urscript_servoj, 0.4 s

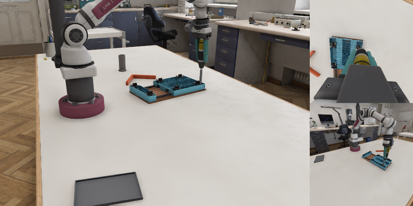R joints -2 48 64 -20 73 -32, 539 17 912, 10 2 -99, 22 -97 1, 33. Camera -106 -1009 1186, 35 86 -38, 93 -38 0
servoj([-0.0270, 0.8316, 1.1201, -0.3472, 1.2750, -0.5599])
rq_move(149)

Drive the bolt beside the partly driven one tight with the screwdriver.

servoj([-0.0257, 0.8356, 1.1219, -0.3378, 1.2655, -0.5606])
rq_move(252)
